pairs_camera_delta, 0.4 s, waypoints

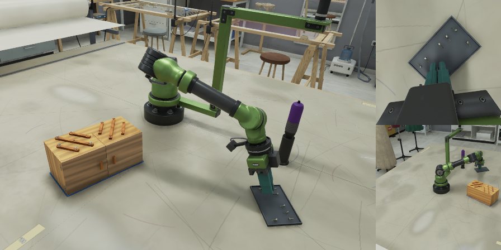R 228 180 809, 27 90 33, -47 42 -77, 6. Camera 1348, 6 -86 -51

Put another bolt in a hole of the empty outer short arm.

position x=-2 y=+11 z=+8 rotation rx=+1.1 ry=-12.8 rz=-7.6 grip=-2
